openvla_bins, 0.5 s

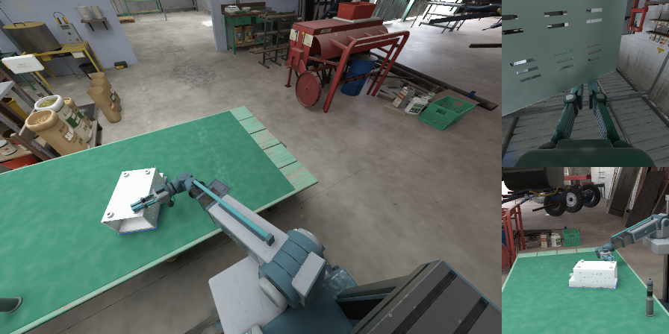R -486 169 706, -77 44 -47, 64 58 -51, 6. Base. Head -28 50. Camera 806, 0 -65 -76

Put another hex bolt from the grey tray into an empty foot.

128 128 128 128 128 128 56 128 128 128 128 128
